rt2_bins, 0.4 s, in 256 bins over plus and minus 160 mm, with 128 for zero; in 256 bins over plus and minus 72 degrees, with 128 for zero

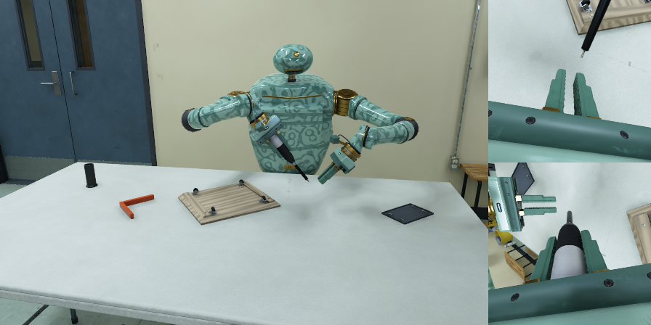R 551 -38 212, 1 62 -78, 26 -76 -60, 31. L 562 98 113, 2 -68 -73, -100 -7 3, 13. Base. Camera 1825 -62 578, -95 -9 -30, -9 100 -2

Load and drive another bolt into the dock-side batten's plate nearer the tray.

0 82 84 135 105 128 128 253 137 173 125 145 150 168 219 128 128 128
